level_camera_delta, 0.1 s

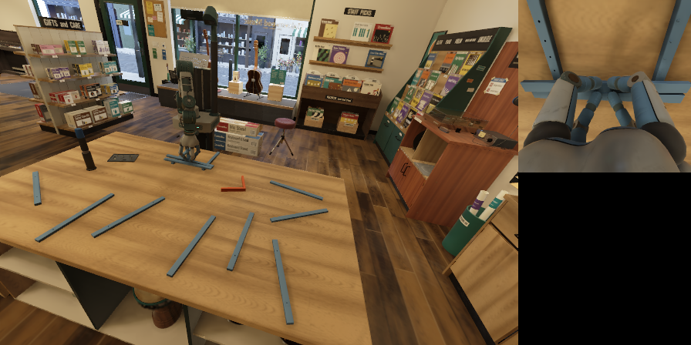R -365 649 1192, -6 100 1, 54 4 -84, 21, tips 0 -20 157, 20 0 158, 0 20 157, -20 0 158. Base. Camera 695, 5 51 86, 99 -10 0

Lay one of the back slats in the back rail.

R500500500500500500505t500497500i503500500m500502500r498500499
